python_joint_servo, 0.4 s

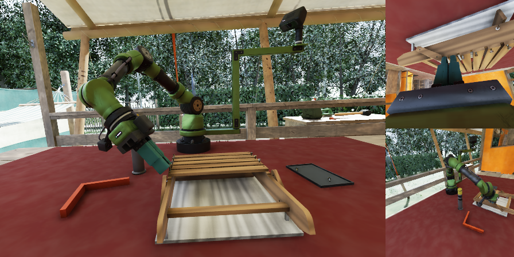R joints 48 50 40 82 -10 75 -127, 480 -51 99, 7 64 -76, -99 11 0, 6. Camera 864 39 243, -99 -4 -16, -4 100 -5
arm.servo_j([0.834, 0.878, 0.707, 1.433, -0.179, 1.317, -2.218])
arm.gripper.move(0.006)

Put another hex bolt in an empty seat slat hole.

arm.servo_j([0.835, 0.886, 0.704, 1.440, -0.177, 1.303, -2.220])
arm.gripper.move(0.000)
